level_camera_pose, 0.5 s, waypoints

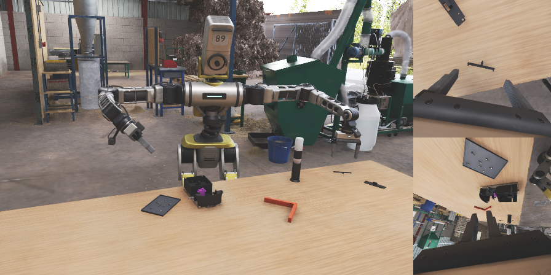R -200 425 1266, 73 66 -15, -12 34 93, 20. L 707 550 1638, 0 100 1, -100 0 10, 102. Base. Camera 643, 1 28 96, 100 -3 0
R450606566573566485488534593020 L677637659500600501400500510102 B500500500

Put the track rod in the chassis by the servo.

L677658659499600500400499510102
